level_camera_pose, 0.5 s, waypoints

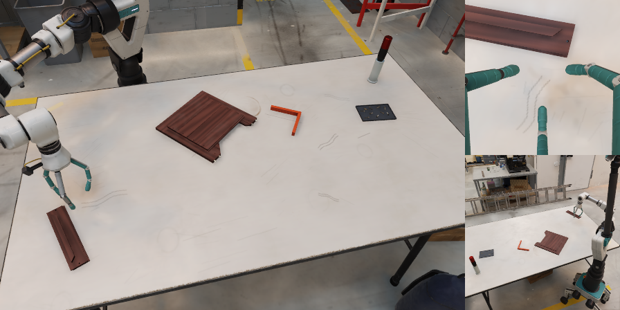R -509 959 651, 3 99 -13, -26 14 95, 79, tips 0 -46 199, 40 23 200, -40 23 200. Base. Camera 1783, 1 76 66, 100 -1 0
R373740413503599487474514595079t500500500i500500500m500500500 B500500500

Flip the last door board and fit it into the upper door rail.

R373743383519591464447541574079
